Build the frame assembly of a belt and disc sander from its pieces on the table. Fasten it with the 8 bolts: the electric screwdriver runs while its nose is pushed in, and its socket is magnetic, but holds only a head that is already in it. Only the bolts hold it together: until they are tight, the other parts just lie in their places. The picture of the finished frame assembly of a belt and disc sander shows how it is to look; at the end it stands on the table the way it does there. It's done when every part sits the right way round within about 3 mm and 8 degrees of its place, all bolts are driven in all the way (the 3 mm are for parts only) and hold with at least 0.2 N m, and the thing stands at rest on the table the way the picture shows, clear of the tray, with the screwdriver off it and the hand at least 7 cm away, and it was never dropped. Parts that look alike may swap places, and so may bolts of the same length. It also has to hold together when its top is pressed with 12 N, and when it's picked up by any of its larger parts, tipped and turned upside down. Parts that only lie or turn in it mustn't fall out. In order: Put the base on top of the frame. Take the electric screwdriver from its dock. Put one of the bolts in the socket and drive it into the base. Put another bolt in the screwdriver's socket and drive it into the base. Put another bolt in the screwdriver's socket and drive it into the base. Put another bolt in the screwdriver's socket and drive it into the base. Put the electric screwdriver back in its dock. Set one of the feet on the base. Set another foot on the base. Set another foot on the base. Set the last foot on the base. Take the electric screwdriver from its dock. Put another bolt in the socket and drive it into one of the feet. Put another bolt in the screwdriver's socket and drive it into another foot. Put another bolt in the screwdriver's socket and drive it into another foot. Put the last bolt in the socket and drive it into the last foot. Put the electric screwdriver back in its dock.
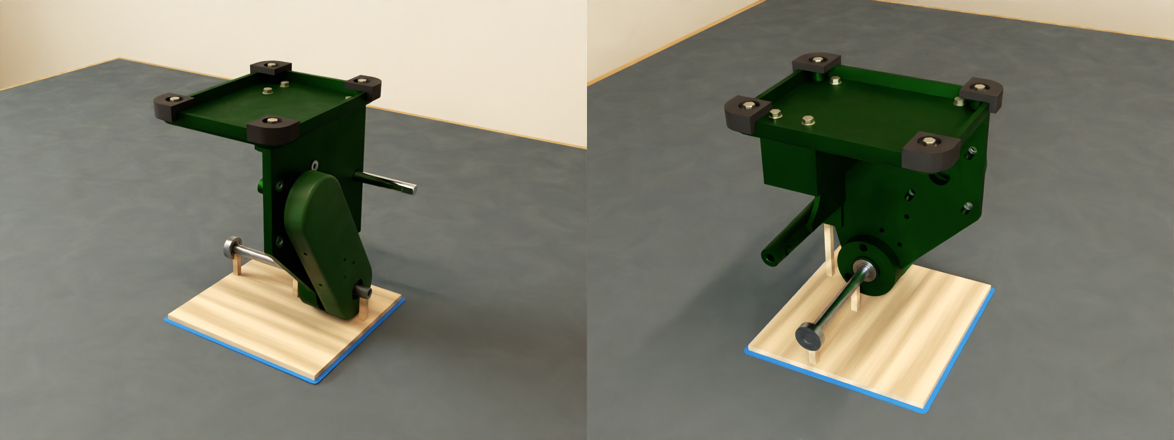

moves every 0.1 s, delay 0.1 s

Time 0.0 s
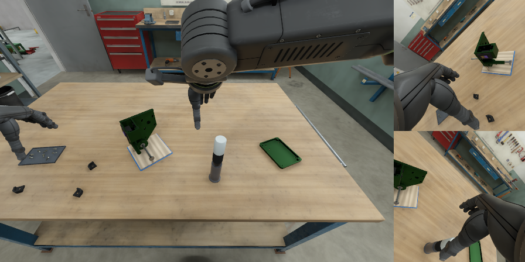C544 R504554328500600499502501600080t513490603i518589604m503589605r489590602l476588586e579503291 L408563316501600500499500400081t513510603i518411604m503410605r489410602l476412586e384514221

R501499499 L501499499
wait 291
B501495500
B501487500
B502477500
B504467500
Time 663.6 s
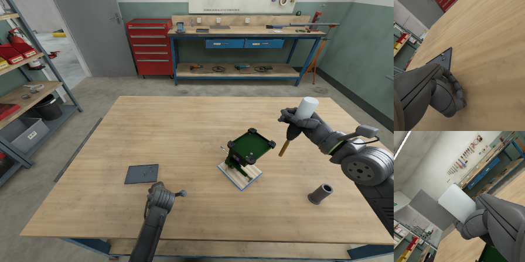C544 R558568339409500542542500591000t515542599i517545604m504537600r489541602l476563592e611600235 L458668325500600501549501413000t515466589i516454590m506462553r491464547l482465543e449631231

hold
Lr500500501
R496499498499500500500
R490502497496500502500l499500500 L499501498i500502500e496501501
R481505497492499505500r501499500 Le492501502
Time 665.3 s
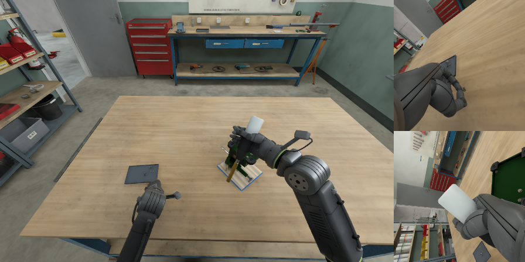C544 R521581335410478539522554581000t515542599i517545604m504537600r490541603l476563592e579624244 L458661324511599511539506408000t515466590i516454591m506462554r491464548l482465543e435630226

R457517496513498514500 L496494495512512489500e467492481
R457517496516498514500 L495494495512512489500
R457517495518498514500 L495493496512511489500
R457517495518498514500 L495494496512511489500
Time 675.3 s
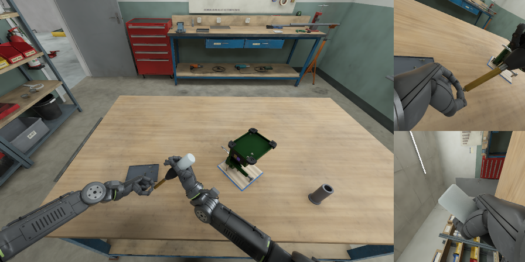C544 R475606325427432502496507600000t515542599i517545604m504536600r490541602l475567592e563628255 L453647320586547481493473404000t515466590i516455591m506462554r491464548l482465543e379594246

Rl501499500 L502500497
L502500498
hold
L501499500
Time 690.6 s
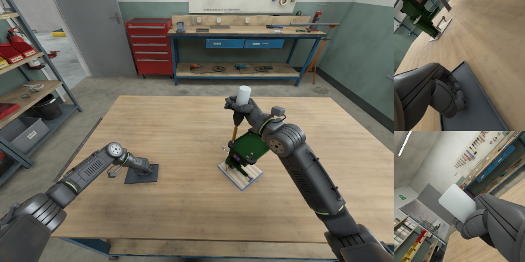C544 R521570357406498533534498594000t515542599i517545604m504536600r489540602l475562592e589612267 L434667349500600500401500487000t515467589i516455589m505464559r492466553l482467547e401600279

Rl501500500 Li500501500m500500498r500500498
Li500502500m500499498l500499499
Lr500499499
hold
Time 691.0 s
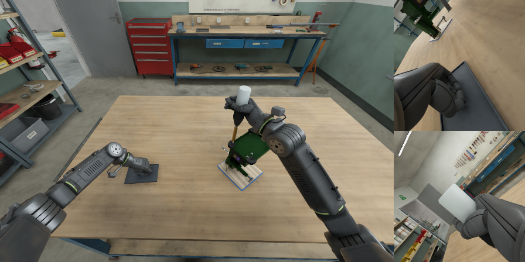C544 R521570357406498533534498594000t515542599i517545604m504536600r489540602l476563592e589612267 L434667349500600500401500487000t515467589i516455590m505463556r492466551l482467546e401600279

hold
Rl499500500 Lm500500501e515516495
Lt500498499
hold
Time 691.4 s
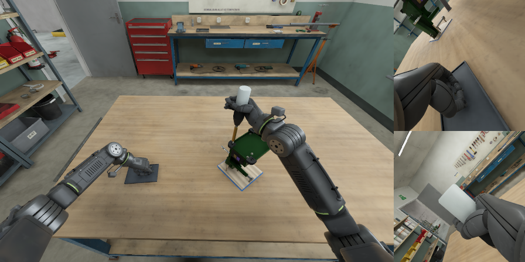C544 R521570357406498533534498594000t515542599i517545604m504536600r489540602l475563592e589612267 L434667349501600500401501487000t515467589i516455590m505463556r492465550l482466546e403604278

L500501498t500497499
Rl501499500 L500500498
L500497498
L500495497
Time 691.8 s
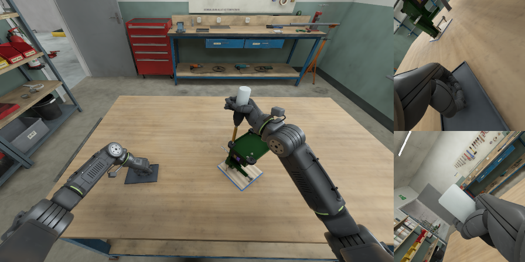C544 R521570357406498533534498594000t515542599i517545604m504536600r489540602l476562592e589612267 L434667349500600500401500487000t515467589i516455590m505463557r492465550l482466546e404605277

L500492491500502500500i501503499
L500491484500504500500t501497499i501504498m500500499e485494491
L499492473500507500500t501496499i501505498r500500499l500499499
L499495465500509500500t501495498i501505497m500500498r500499498
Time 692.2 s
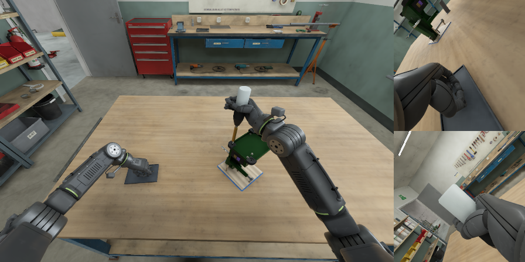C544 R521570357406498533533498594000t515542599i517545604m504536600r489540602l476562592e589612267 L434665345500600500400500491000t515467590i516455591m506463556r492465550l482466545e399603274

L499498459500510500500i501506497m500500498l500499498
L500500457500511500500t501494497m500500498r500499498
Rt508525482 L500500459500513500500e481493481
Rl499500500 L500499465499514500500m500500499l500500499e483489489
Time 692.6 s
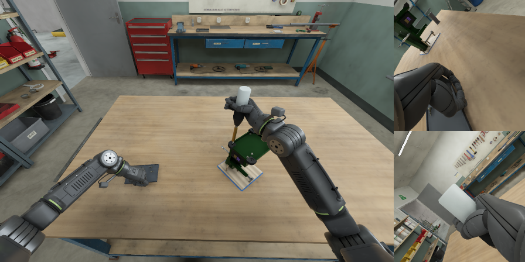C544 R521570357406498533533498594000t515542599i517545604m504536600r489540602l476562592e589612267 L434665331499600501400499504000t515466590i517455591m506463554r492464548l482465544e392602265

L500501475499515499500r500500499
L500504485499514499500e497493505
Rl501500500 L500507492499510499500
L500509496500506500500t500495498i500505497
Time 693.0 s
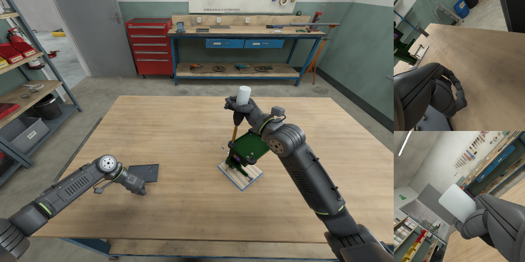C544 R521570357406498534534498594000t515542599i517545604m504536600r489540602l475562592e589612267 L434666325500600500402500519000t515466590i517455591m506463553r492464547l482465543e389600265

L500508498t500498499i500502499
L500506498t500501500i500499500
Rt507525483 L500502499
L501498499
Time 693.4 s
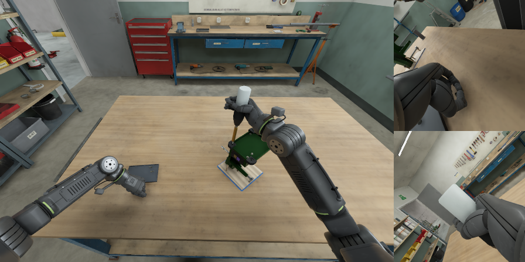C544 R521570357406498534534498594000t515542599i517545604m504536600r489540602l476562592e589612267 L434668325500600500402500522000t515467590i516455591m506463553r492464547l482465543e390600266

Rl499500500 L502492502t500501500i500499500e498494505
L502485504t500502500i500498500
L502482506t500506500i500494500m500501503r500500501l500501502e496488509
L502483507i499494501m500500505r500501503l500501503
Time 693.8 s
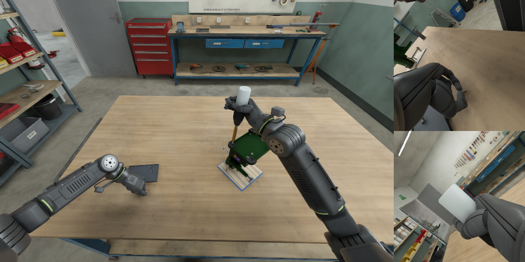C544 R521570357406498534534498594000t515542599i517545604m504536600r489540602l475563592e589612267 L434664326500600500402500522000t515469590i517452591m506463554r492464547l481465543e389598267

Rl501500500 L501488505t500504501m500501506r500503504l501502504
Lm500500505r500501505l501501504
Li499499500m500500504
L500498500r500500503l500500502
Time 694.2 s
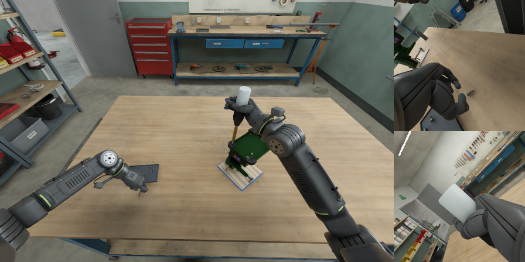C544 R521570357406498534534498594000t515542599i517545604m504536600r489540602l476563592e589612267 L435662327500600500402500521005t515473591i515448592m506464560r492466553l482467548e389596268

Lm500500502r500500502
Lt500501500r500500502l500500502
hold
Lr500500501
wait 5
Ri499472482l499500500
hold
hold
hold
Rl501499500
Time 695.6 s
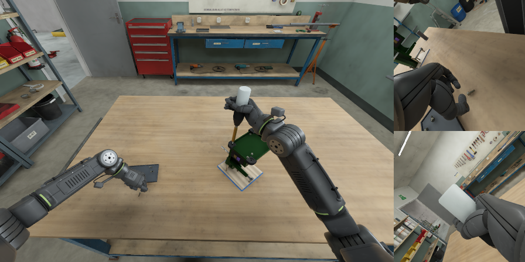C544 R521570357406498533534498594000t515542599i517545604m504536600r489540602l475563592e589612267 L435662328500600500402500521006t515474591i515447592m506464562r492466555l482467550e389596269

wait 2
R500499498501500500500t507525482
R500500498
R500502497501500500500
R500502497501500500500
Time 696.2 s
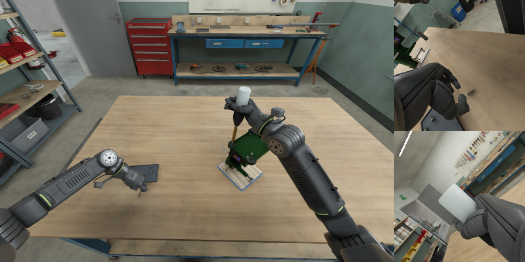C544 R521571357406498533534498594000t515542599i517545604m504536600r489540602l476562592e589612266 L435662328500600500402500521006t515474591i515447592m506464562r492466555l482467550e389596269

hold
R501500498
hold
hold
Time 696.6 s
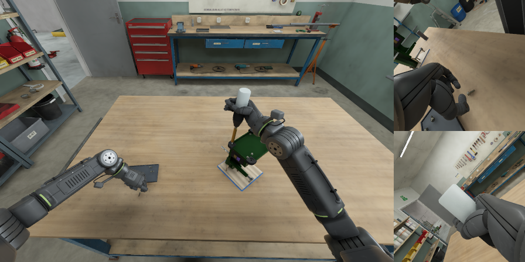C544 R521571357406497533534497594000t515542599i517545604m504536600r489540602l476562592e588613266 L435662328500600500402500521006t515474591i515447592m506464562r492466555l482467550e389596269

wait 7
Rl499500501
hold
hold
Rl501501500
hold
R500499498l501502499
R500500498
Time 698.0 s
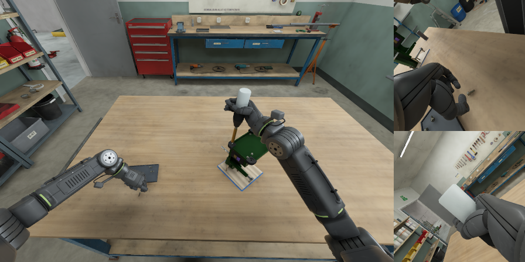C544 R521572357406497533534497594000t515542599i517545604m504536600r489540602l476564592e589613265 L435662328500600500402500521006t515474591i515447592m506464562r492466555l482467550e389596269

Rl500501500
R500500498l500499500
R500500498
R500501498l500499500
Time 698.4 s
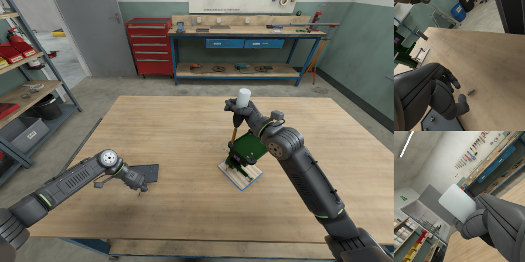C544 R521572357406497533534497594000t515542599i517545604m504536600r489540602l476564592e589613265 L435662328500600500402500521006t515474591i515447592m506464562r492466555l482467550e389596269

R500501499
R500501499
hold
R501500499500500499500
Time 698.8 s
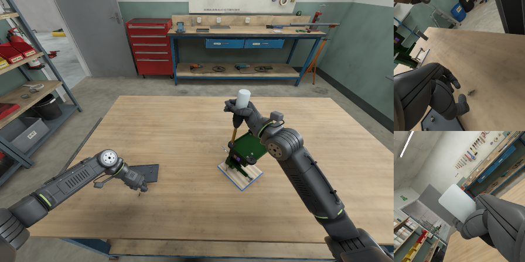C544 R521573357406497533534497594000t515542599i517545604m504536600r489540602l476564592e589613265 L435662328500600500402500521006t515474591i515447592m506464562r492466555l482467550e389596269

hold
Rt507525483
R500500499
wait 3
R501498499
R501497499
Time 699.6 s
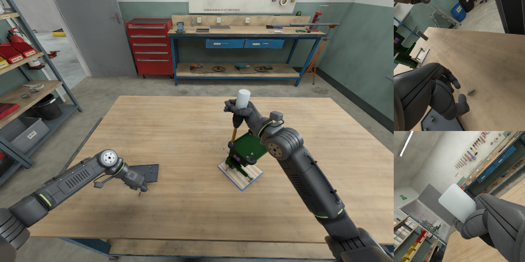C544 R521573357406498533534497594000t515542599i517545604m504536600r489540602l476564592e589613265 L435662328500600500402500521006t515474591i515447592m506464562r492466555l482467550e389596269

R501496498
R500495498
R500496498
R500497498
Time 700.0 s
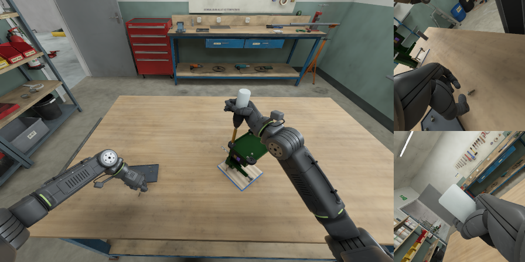C544 R521572356406498533534497594000t515542599i517545604m504536600r489540602l476564592e589613265 L435662328500600500402500521006t515474591i515447592m506464562r492466555l482467550e389596268

hold
hold
hold
hold
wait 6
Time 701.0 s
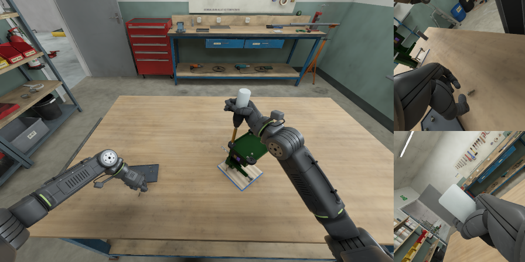C544 R521572356406497533534497594000t515542599i517545604m504536600r489540602l476564592e589613265 L435662328500600500402500521006t515474591i515447592m506464562r492466555l482467550e389596269

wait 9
R501500499
hold
R501501498
hold
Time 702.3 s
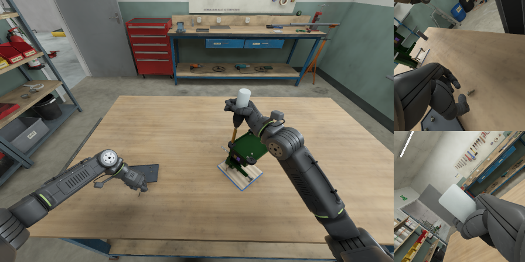C544 R521572357406497533534497594000t515542599i517545604m504536600r489540602l476564592e589613265 L435662328500600500402500521006t515474591i515447592m506464562r492466555l482467550e389596269

R500500498
R500500498
R500500499
hold
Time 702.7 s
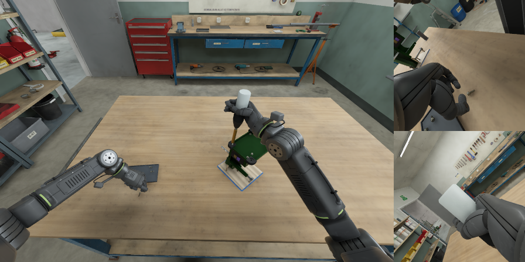C544 R521573356406497533534497594000t515542599i517545604m504536600r489540602l476564592e589613265 L435662328500600500402500521006t515474591i515447592m506464562r492466555l482467550e389596269

hold
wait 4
R502499498500500500500l499500500
R505499498501500501500
R508499498501500503500
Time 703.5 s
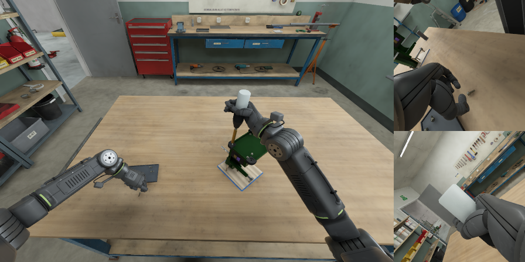C544 R521573356406497533534497594000t515542599i517545604m504536600r489540602l475564592e589613264 L435662328500600500402500521006t515474591i515447592m506464562r492466555l482467550e389596269

R509499498501500504500l501499500
R509500498501500504500
R509501498500500504500
R507501499500500503500
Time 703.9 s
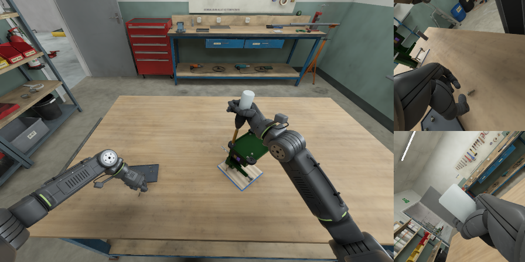C544 R524573356406492533534497594000t515542599i517545604m504536600r489540602l476563592e591613262 L435662328500600500402500521006t515474591i515447592m506464562r492466555l482467550e389596269

R505500499500500502500
R502501498
R501501498l499500500
R500501498
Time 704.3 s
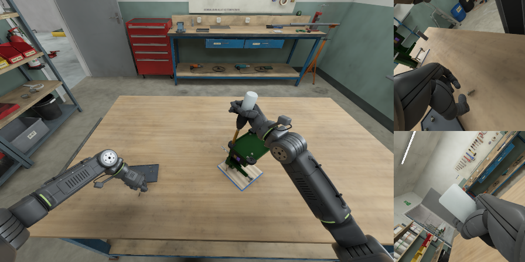C544 R525574356406489533534499594000t515542599i517545604m504536600r489540602l476563592e591613261 L435662328500600500402500521006t515474591i515447592m506464562r492466555l482467550e389596269

R499500499500500498500
R497500499500500497500l501500500
R495500499500500496500
R493500500500500495500
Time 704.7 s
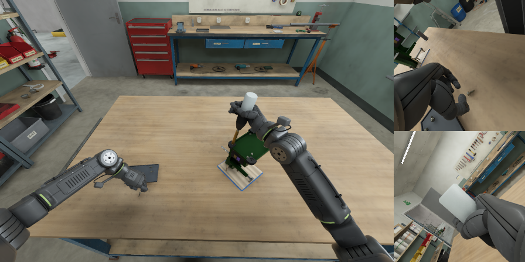C544 R525574356406491533534498594000t515542599i517545604m504536600r489540602l475563592e591613262 L435662328500600500402500521006t515474591i515447592m506464562r492466555l482467550e389596269

R491500500499500494500
R492501500499500494500t506525482l499500500
R494500500t507524484i499473484r500501501l500497500
hold
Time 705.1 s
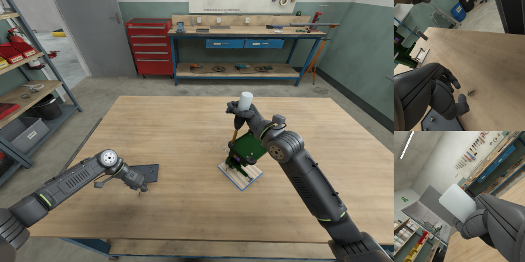C544 R522574357406497534534497594000t515542599i517545604m504536600r489540602l476563592e589613264 L435662328500600500402500521006t515474591i515447592m506464562r492466555l482467550e389596269

hold
Ri499473483l500498500
Rm500499500l500498500
hold
Rl500498500
Rr501499499
Rt506524484
Rr501498499l500498500
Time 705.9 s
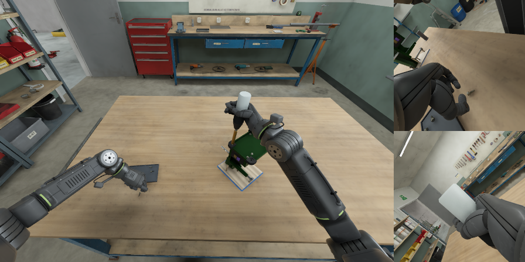C544 R522575357406498534534497594000t515542599i517545604m504536600r490541603l476558592e589613264 L435662328500600500402500521006t515474591i515447592m506464562r492466555l482467550e389596269

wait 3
Rt506524483
R500500499
R500501499l501499500
R499502499
R498502499
Ri499472483l500499500
hold
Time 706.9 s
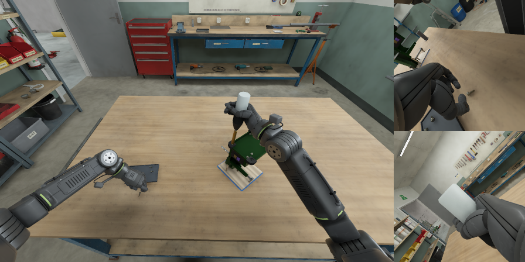C544 R521575357406498534534496594000t515542599i517545604m504536600r490541603l476557592e589614264 L435662328500600500402500521006t515474591i515447592m506464562r492466555l482467550e389596269

R500502499
hold
hold
hold
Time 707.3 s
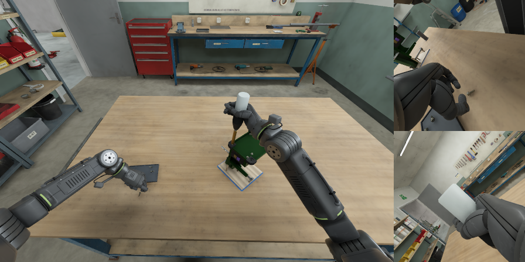C544 R521575357406498534534496594000t515542599i517545605m504536600r490541603l476557592e589614264 L435662328500600500402500521006t515474591i515447592m506464562r492466555l482467550e389596269

hold
hold
R501502499
hold
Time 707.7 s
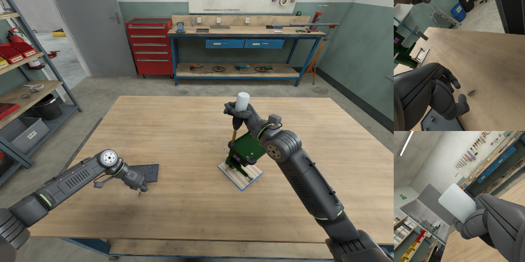C544 R521575357406499534534496594000t515542599i517545605m504536600r490541603l476557592e589614264 L435662328500600500402500521006t515474591i515447592m506464562r492466555l482467550e389596269

hold
hold
Ri499472482
R500502500
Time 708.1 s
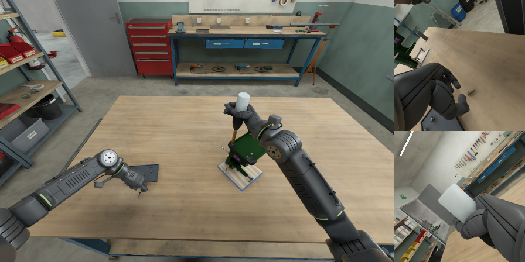C544 R521576357406498534534496594000t515542599i517545605m504536600r490541603l476557592e589614264 L435662328500600500402500521006t515474591i515447592m506464562r492466555l482467550e389596269

hold
hold
hold
hold
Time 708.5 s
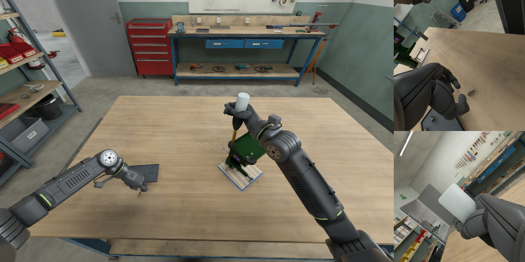C544 R521576357406498534534496594000t515542599i517545604m504536600r490541603l476557592e589614264 L435662328500600500402500521006t515474591i515447592m506464562r492466555l482467550e389596269

hold
R500502499
hold
hold
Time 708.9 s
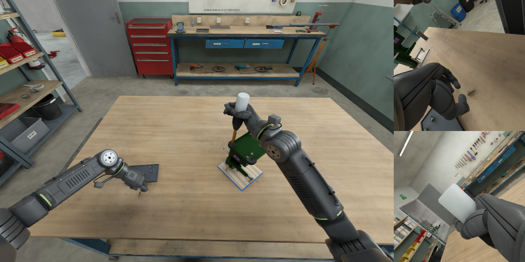C544 R521576357406498534534496594000t515542599i517545604m504536600r490541603l476557592e589614264 L435662328500600500402500521006t515474591i515447592m506464562r492466555l482467550e389596269

R501502499
hold
hold
hold
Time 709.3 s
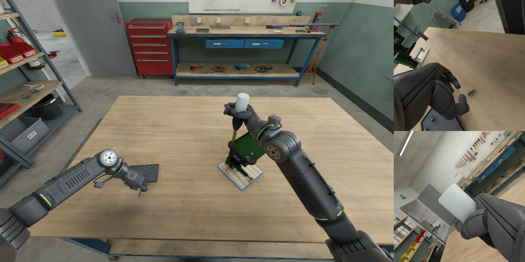C544 R521576357406498534534496594000t515542599i517545604m504536600r490541603l476557592e589614264 L435662328500600500402500521006t515474591i515447592m506464562r492466555l482467550e389596269

R500502499
hold
hold
hold
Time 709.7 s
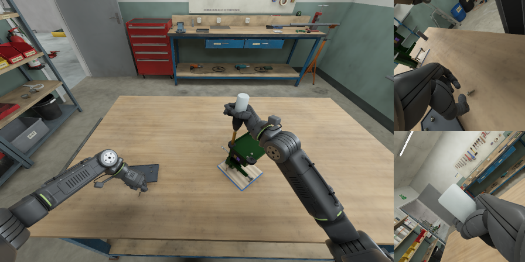C544 R521576357406498534534496594000t515542599i517545604m504536600r490541603l476557592e589614264 L435662328500600500402500521006t515474591i515447592m506464562r492466555l482467550e389596269

hold
hold
hold
hold
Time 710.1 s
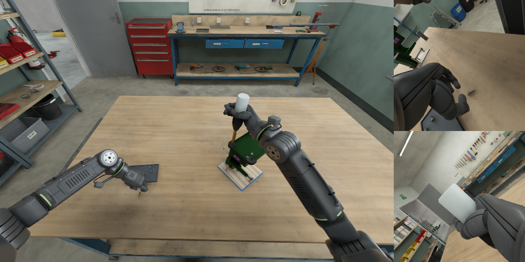C544 R521576357406498534534496594000t515542599i517545604m504536600r490541603l476557592e589614264 L435662328500600500402500521006t515474591i515447592m506464562r492466555l482467550e389596269

hold
hold
hold
R501502499
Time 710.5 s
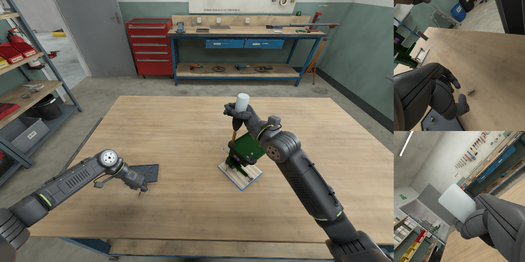C544 R521576357406498534534496594000t515542599i517545604m504536600r490541603l476557592e589614264 L435662328500600500402500521006t515474591i515447592m506464562r492466555l482467550e389596269

Rt507525483
hold
R500502499
hold
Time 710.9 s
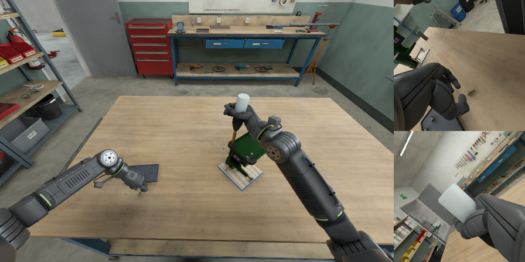C544 R521576357406498533533496594000t515542599i517545604m504536600r490541603l476557592e589613264 L435662328500600500402500521006t515474591i515447592m506464562r492466555l482467550e389596269

hold
R500502499
hold
Rt506525483
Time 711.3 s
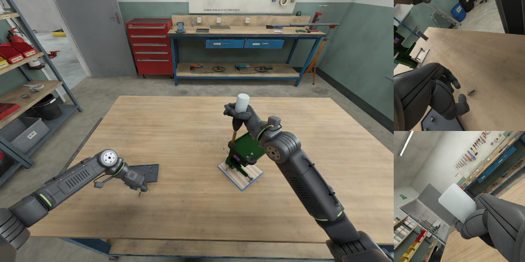C544 R521577357406499534534496594000t515542599i517545604m504536600r490541603l476557592e589614264 L435662328500600500402500521006t515474591i515447592m506464562r492466555l482467550e389596269

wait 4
Re488509497
hold
R500502500
hold
